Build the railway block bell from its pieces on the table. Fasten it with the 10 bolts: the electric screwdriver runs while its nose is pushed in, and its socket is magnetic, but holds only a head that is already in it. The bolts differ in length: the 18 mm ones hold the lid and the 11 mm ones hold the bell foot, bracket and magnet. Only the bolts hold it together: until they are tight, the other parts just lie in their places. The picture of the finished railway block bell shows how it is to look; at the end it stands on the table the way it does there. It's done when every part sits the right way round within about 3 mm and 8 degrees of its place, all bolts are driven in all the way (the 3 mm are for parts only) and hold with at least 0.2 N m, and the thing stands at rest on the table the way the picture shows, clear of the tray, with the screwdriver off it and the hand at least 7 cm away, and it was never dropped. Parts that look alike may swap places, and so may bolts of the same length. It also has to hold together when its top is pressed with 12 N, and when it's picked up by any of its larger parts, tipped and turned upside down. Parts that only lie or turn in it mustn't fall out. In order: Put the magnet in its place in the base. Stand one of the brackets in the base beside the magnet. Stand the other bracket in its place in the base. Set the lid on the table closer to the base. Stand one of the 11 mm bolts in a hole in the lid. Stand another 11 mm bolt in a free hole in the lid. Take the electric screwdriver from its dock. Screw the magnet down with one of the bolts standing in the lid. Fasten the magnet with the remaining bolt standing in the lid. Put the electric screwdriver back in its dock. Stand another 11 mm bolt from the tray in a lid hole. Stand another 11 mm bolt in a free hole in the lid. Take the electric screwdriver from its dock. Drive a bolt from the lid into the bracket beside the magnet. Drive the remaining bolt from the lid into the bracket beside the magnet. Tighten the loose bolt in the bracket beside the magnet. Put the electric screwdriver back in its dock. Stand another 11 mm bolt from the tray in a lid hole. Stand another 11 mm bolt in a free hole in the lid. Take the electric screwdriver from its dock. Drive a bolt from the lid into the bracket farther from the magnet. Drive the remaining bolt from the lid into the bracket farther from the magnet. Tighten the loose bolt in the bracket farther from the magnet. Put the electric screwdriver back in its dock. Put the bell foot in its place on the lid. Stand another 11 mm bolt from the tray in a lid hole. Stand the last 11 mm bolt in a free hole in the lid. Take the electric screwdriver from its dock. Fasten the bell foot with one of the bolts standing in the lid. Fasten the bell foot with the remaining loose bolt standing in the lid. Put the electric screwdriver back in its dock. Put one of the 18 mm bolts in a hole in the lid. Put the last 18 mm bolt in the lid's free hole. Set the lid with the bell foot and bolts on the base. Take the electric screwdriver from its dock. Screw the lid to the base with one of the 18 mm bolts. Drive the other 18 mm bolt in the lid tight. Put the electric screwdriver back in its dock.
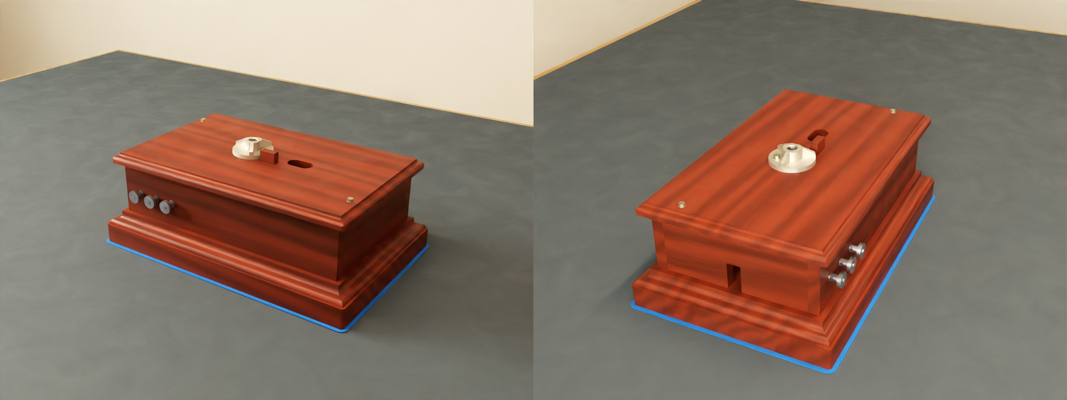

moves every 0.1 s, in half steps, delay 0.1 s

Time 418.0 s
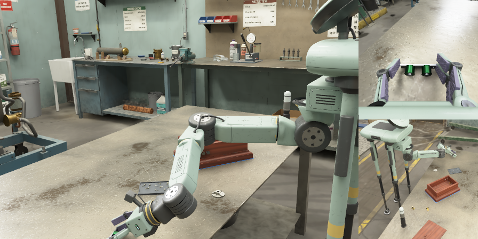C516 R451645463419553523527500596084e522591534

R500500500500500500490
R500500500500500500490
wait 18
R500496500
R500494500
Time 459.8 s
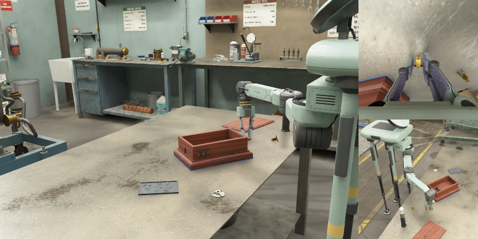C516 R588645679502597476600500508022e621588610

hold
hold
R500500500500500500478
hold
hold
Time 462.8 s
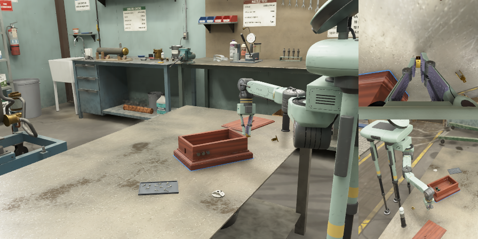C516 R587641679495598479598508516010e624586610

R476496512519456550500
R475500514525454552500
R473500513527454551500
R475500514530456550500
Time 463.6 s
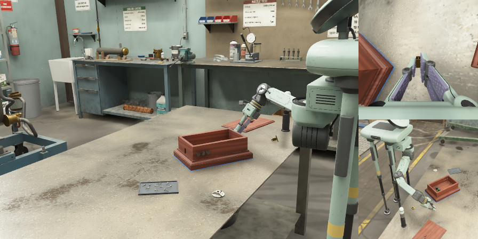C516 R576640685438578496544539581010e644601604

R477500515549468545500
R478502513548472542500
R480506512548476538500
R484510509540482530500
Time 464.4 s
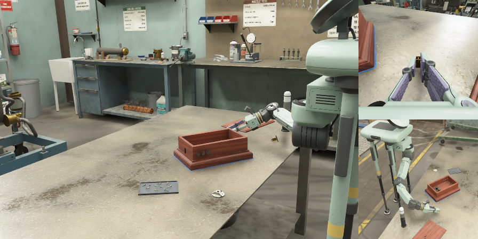C516 R569643689410543504505500600010e644623598

R500508500
hold
hold
hold
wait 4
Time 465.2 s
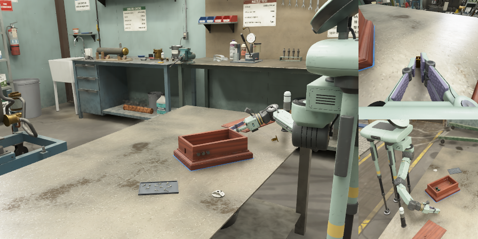C516 R569644689410542504505500600010e644624598

hold
R500502500
hold
R500504500
R500502500
R500500500500500500514
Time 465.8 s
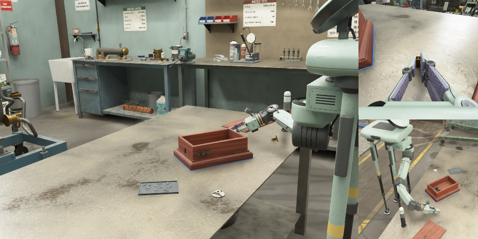C516 R569645689409542504505500600010e644624598

R500500500500500500512
hold
hold
hold
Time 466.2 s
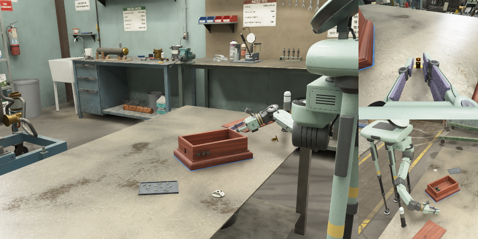C516 R569645689409542504505500600022e644624598

hold
hold
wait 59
R503500499
R509496499
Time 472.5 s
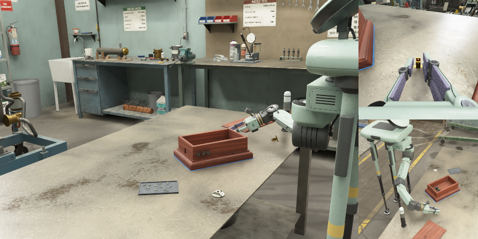C516 R569645689409542504505500600022e644624598

R515492499503498497500
R522488500507494492500
R520488499515488484500
R513488499524484477504
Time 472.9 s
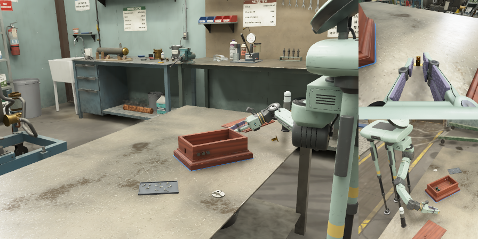C516 R573643689411546503502496600022e645621599

R503488499534476468500
R494492500541468460500
R487492501540462458500
R487494501539460455500
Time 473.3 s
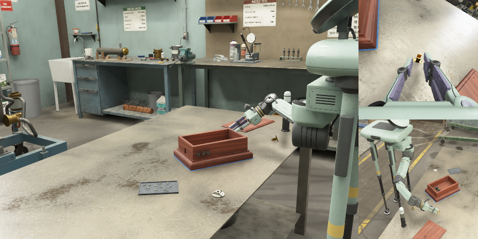C516 R573641689425566502478473594026e643611602

R487492501536456456500
R487492501534454457500
R487492501529450458500
R487492499525450458500
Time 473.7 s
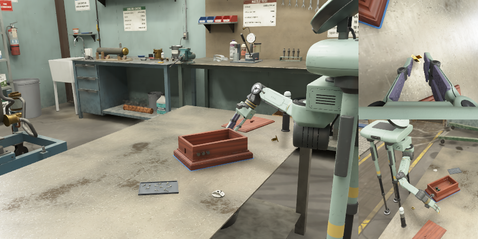C516 R571639689446584501444463574026e638602606

R487492499521448457500
R489494500517446457500
R487492501511446459500
R489494502508450462500
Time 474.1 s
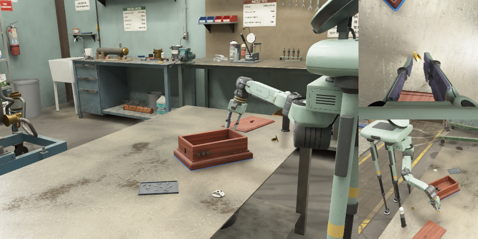C516 R568638689475597499411477539026e624591610

R491496501505460470500
R494502500504472478500
R497506501503484486500
R498508499502494494500
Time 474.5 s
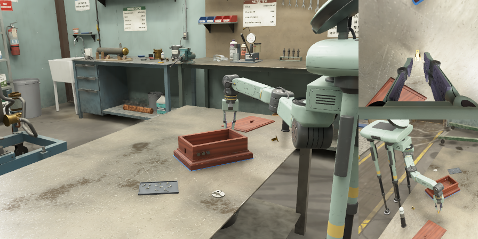C516 R566637689498600500400498509026e611586610

R500508500501498498500
R500506500
hold
hold
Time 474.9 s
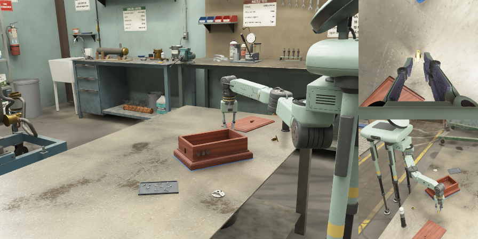C516 R566639689500600500400500506026e610587611

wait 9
R500502500
R500506500
R502512501500502500500
R502520501
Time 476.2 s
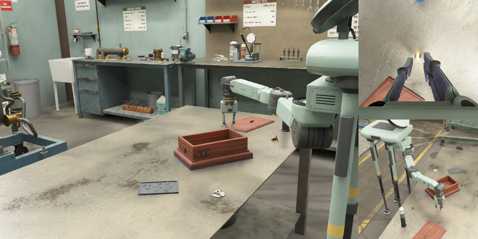C516 R566639689500600500400500506026e610587611

R500524500
R501520498
R501510498
hold
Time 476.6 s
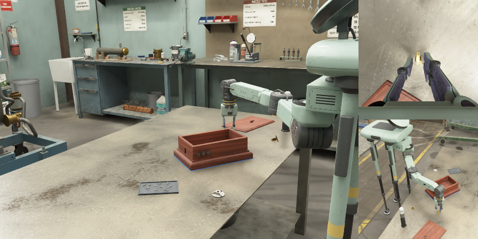C516 R566643689500600500400500507026e611589611

hold
R499500502500500500474
hold
R500500500
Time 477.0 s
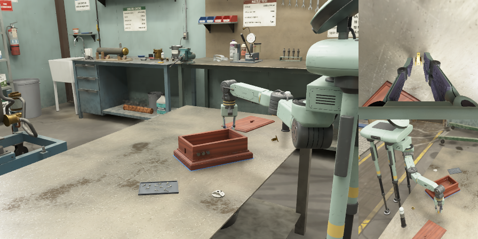C516 R566644689500600500400500507023e611589611

hold
hold
hold
hold
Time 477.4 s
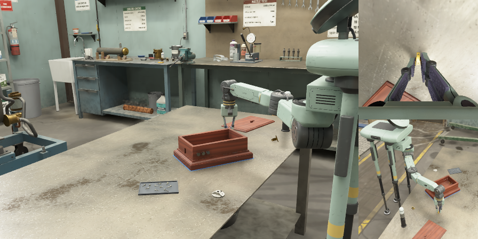C516 R566644689500600500400500507013e611589611

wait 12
R500498500
R500492500
R499482497500502500500
R497472492500506500500
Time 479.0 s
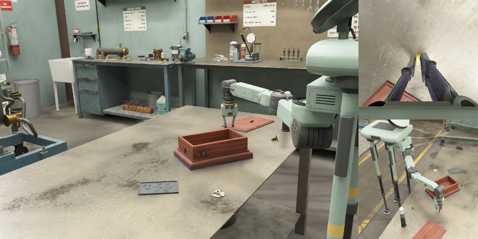C516 R566643689500600500400500507013e611589611

R493458480500512500500
R487446467500520500500
R484440453500528500500
R481442439497532501500
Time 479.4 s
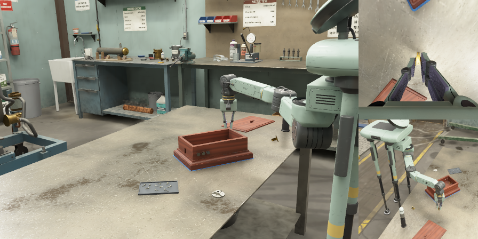C516 R564635685500600501401500516013e615585610

R476446429497534501500
R473450421498536499500
R469454413498538499500e532464489
R470458411497536501500
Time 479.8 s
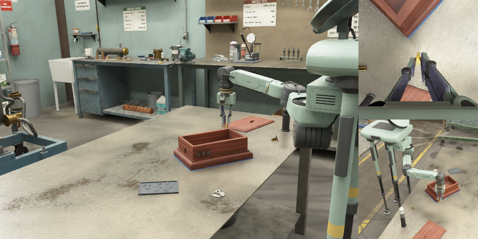C516 R559623670501600502409500541013e624580609

R469466409497536501500
R467470408497538501500e517462489
R462478404497538501500e512448485
R464484405497540501500
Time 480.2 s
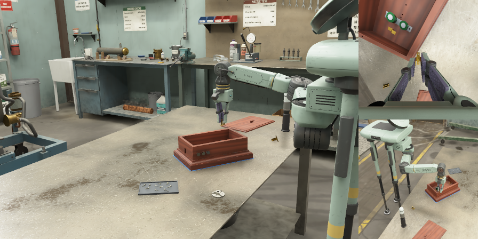C516 R553615651501600502423499564013e630572606

R465498407497542501500
R469512413497542501500
R476528429497538501500
R482542446497532501500
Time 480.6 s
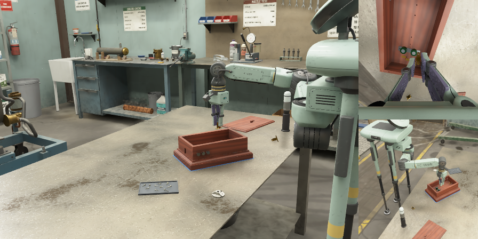C516 R545615629501600501449499586013e631566604

R488550470497520501500
R495554485497510501500
R500552496
R500546500500502500500
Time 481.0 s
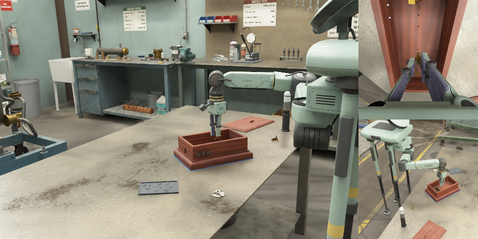C516 R543626623500600500461501592013e632570605

R500538500
R498526499
R500516500
R500508500
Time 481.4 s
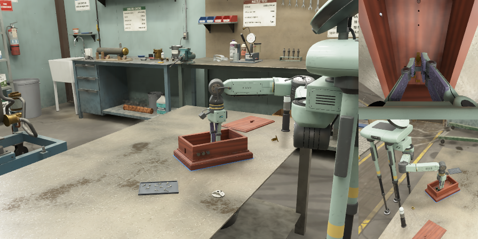C516 R543633623501600500461501592013e631572606

hold
hold
R500500500
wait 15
R500502500
R500504500
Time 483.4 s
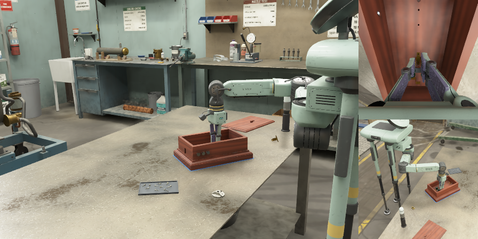C516 R543634623501600500461500592013e632573606

R500504500501500498500
R500502500
hold
R500502500500500500514
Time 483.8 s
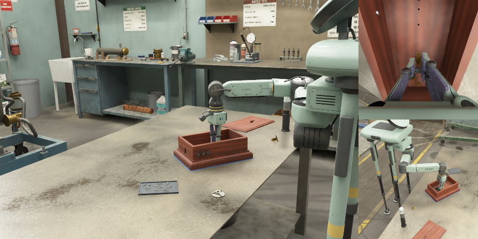C516 R543634623501600500461500592013e631573606

R500502500500500500510
hold
R500500500
hold
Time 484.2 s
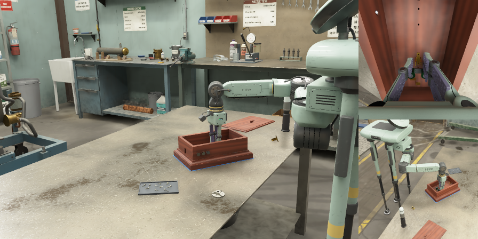C516 R543635623501600500461500592023e631573606

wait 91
R500496500
R500490500
R500478500
R500464500
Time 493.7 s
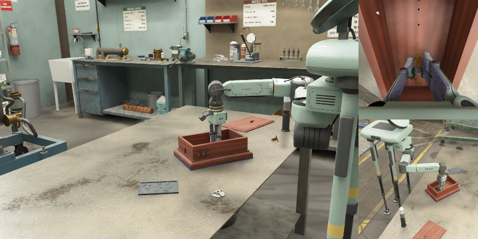C516 R543634623501600500461500592023e631573606

R500450500
R504440501500502500500
R512438507497508497500
R526440516497514492500
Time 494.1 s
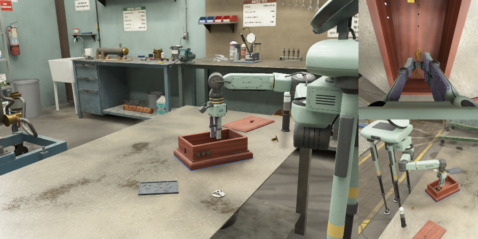C516 R543623623501600500462500592023e631568605

R542452529495522490500
R560466540494530487500
R574482548493532484500
R582496553493532484500
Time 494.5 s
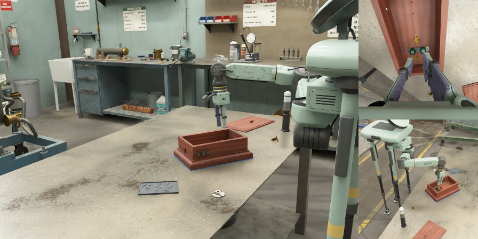C516 R554612630509599495480507598023e633561602

R585506557493530484500
R587512557496530483500
R585516557498528484500
R587522557498528484505
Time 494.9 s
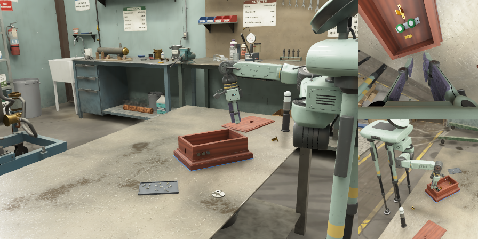C516 R573614642518597487505512599023e638562601

R584526554498526482500
R584530554500526483500
R579532552500526483496
R582536553500526483500
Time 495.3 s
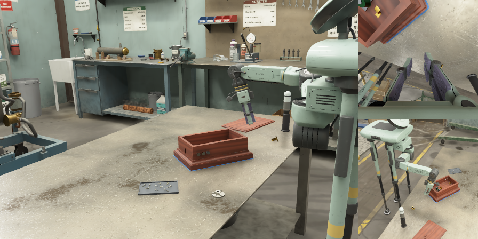C516 R588618652526595482523512597028e639564601

R579542552501526481500
R573548550503526482500e477512510
R564552544503524482500
R560552540503524480500
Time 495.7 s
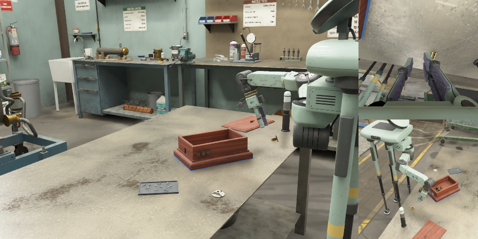C516 R606628664533591475544508589025e636568604

R546550531503520482500
R531542519503514486500
R518530509503508493500
R509518504
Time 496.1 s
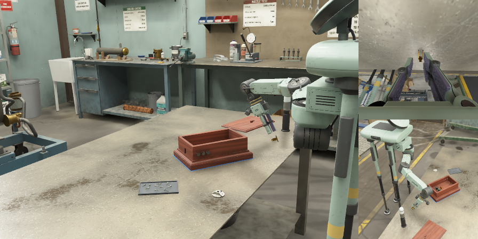C516 R617638670540587470558501581025e630575607

R504510500
R503506499
hold
hold
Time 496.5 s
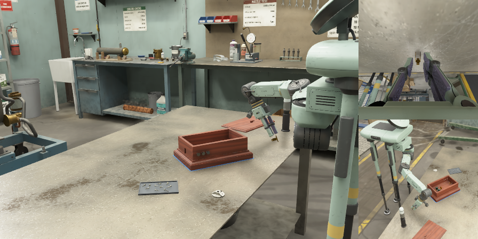C516 R618640671541587471559500581025e631577607

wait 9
R501502498
R503506497
R506510496500502500500
R509518493
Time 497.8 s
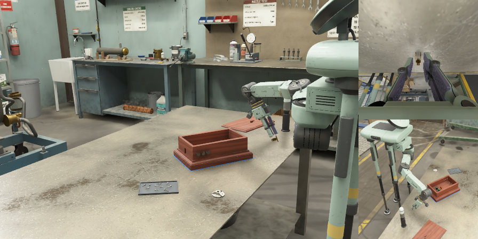C516 R618641670541587471559500581025e632577607

R509520493
R508514495
R504506500
hold
